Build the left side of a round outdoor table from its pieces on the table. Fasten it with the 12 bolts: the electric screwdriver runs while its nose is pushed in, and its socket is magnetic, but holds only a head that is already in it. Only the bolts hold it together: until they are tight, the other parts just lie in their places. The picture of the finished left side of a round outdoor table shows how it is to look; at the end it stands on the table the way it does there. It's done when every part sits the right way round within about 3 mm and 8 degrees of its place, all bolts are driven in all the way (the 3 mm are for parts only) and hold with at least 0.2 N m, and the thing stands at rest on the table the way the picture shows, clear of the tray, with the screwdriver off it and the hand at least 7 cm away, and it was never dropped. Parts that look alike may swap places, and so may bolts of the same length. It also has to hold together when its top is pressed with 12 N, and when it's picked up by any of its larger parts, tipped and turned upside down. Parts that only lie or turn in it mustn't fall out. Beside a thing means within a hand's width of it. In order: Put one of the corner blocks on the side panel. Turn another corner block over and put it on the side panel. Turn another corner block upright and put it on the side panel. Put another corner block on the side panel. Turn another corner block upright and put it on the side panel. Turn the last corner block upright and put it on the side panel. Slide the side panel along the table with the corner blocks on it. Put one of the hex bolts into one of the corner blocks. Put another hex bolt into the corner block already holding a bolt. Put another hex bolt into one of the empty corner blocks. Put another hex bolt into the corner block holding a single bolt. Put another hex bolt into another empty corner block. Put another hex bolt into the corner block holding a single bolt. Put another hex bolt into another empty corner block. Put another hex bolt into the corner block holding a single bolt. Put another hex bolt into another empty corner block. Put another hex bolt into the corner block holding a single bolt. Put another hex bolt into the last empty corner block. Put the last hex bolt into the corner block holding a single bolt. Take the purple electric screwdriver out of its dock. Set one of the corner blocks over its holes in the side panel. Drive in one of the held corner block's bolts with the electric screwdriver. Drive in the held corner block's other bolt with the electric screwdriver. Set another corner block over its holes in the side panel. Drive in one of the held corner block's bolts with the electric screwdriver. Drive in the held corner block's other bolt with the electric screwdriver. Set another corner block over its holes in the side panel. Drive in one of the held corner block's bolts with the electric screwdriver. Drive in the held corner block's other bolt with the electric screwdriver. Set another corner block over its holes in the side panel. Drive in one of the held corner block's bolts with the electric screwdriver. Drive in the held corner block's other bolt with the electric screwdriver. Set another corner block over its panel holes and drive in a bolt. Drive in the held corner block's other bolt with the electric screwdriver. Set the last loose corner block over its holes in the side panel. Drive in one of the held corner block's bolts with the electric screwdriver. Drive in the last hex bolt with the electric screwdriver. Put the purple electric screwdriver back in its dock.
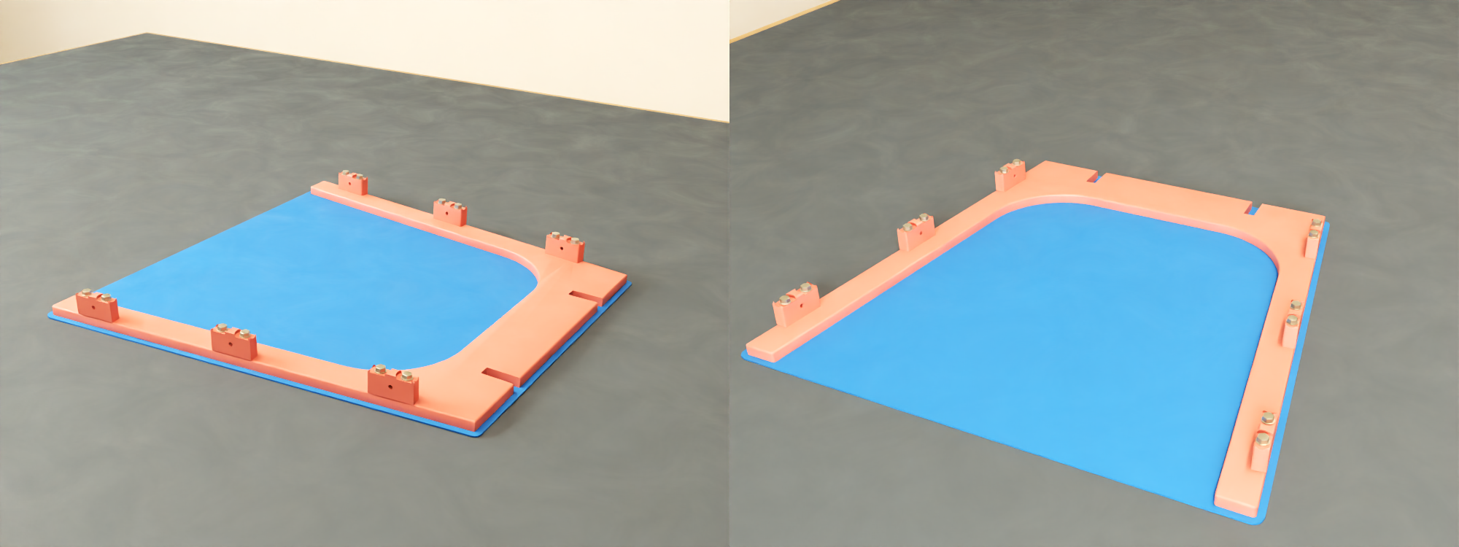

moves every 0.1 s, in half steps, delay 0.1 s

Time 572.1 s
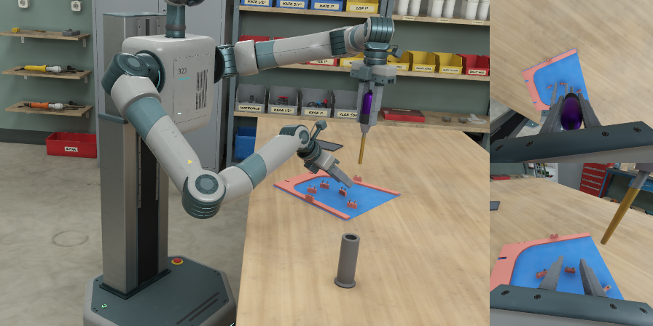C518 R586643644569562537547500412041e478627566 L592593633499600499562500422034e585543717

hold
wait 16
R496500499
R496506499
R498512499500500500496
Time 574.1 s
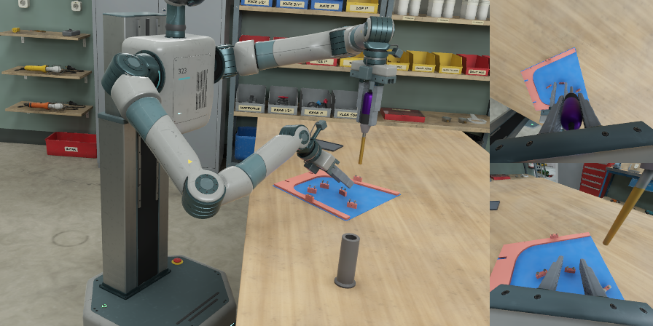C518 R586644644569562537547500412041e478627566 L592593633499600499562500422034e585543716

R498520499
R500524500
R498526501
R498522501
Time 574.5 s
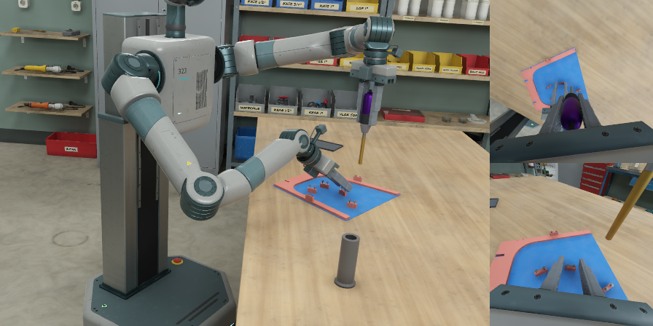C518 R586647644569562537547500412037e477628566 L592593633499600499562500422034e585543716

R498518501
R498512499
hold
hold
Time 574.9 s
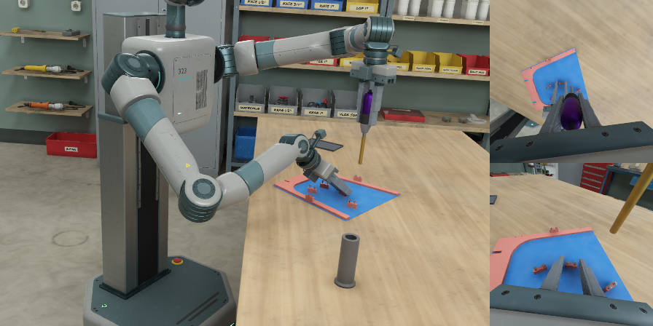C518 R586650644569562537547500412037e476630567 L592593633499600499562500422034e585543716

hold
R498498501500500500463
hold
hold
hold
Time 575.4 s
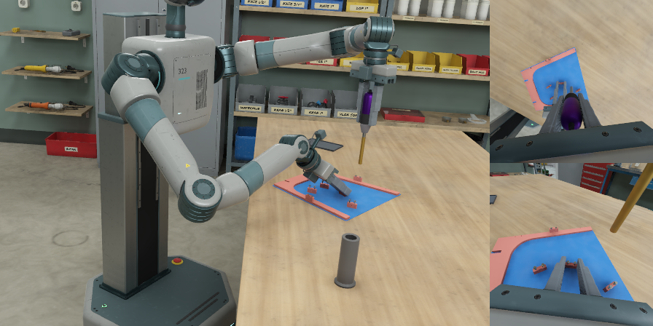C518 R586651644569562537547500412028e475630567 L592593633499600499562500422034e585543716

hold
hold
hold
hold
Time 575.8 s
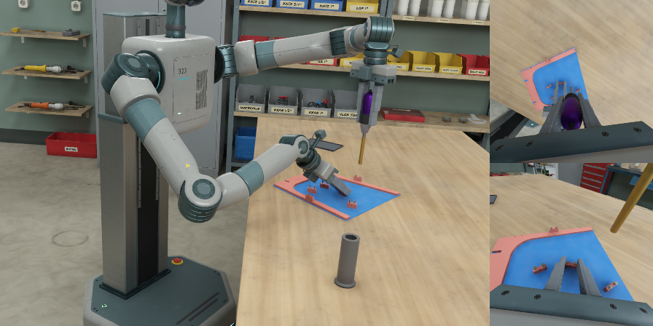C518 R586651644569562537547500412028e475630567 L592593633499600499562500422034e585543716

hold
hold
hold
hold
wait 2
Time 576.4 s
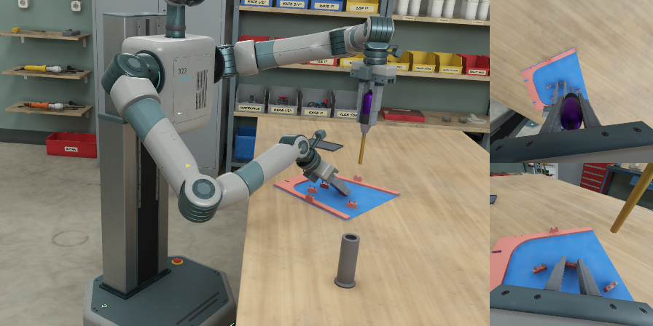C518 R586651644569562537547500412028e476630567 L592593633499600499562500422034e585543716

hold
R498496499
R498492499
R498486499
R498474499
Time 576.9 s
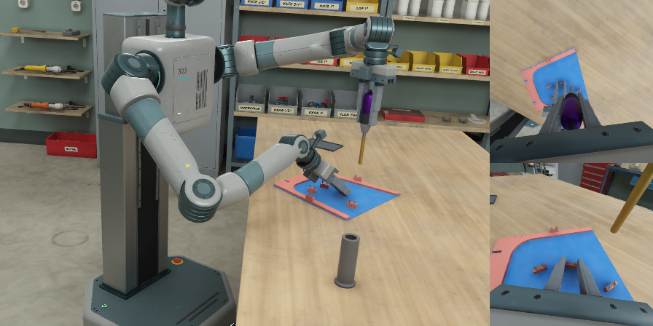C518 R586650644569562537547500412028e476630567 L592593633499600499562500422034e585543716

R497464497501498498500
R491454485
R486454467500496500500
R480460443500492500500
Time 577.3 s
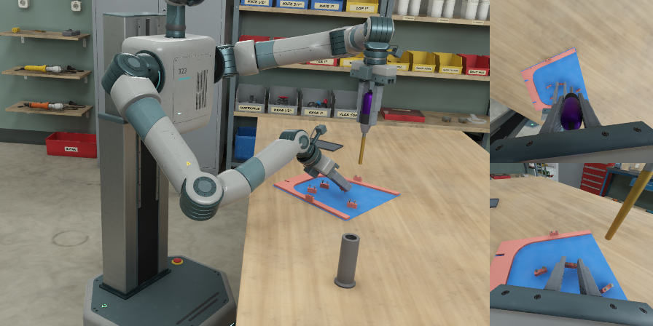C518 R586646643569562538548500412028e476628566 L592593633499600499562500422034e585543716

R474470421500490500500
R467482400500486500500
R462490386500486500500
R462496380500484500500
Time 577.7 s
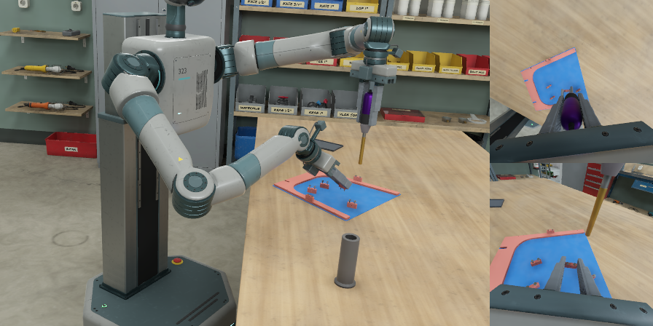C518 R582641632567562541552499415028e471622556 L592593633499600499562500422034e585543716

R463500384500486500500e428460437
R467502398500488500500
R474504421500490500500
R481508445
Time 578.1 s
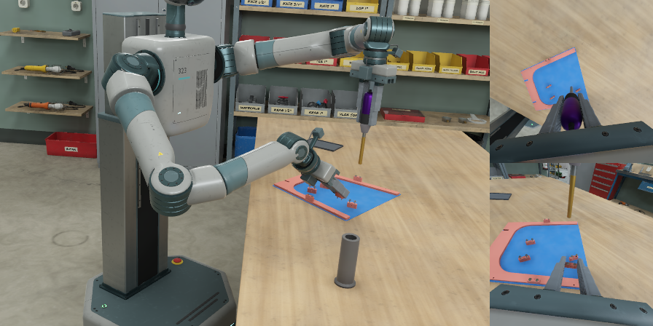C518 R577641612564562546559500419028e459616545 L592593633500600499562500422034e585542716

R490508468500496500500
R493506486
hold
hold
